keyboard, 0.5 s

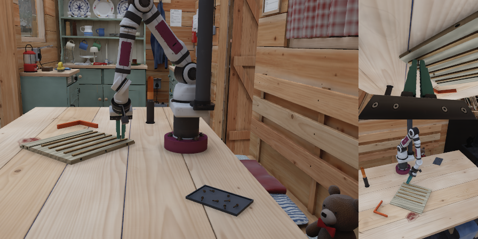R -220 346 1232, -11 87 48, -97 1 -23, 6. Camera 1149, 1 22 98, 100 -2 0

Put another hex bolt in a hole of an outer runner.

> f3 x6
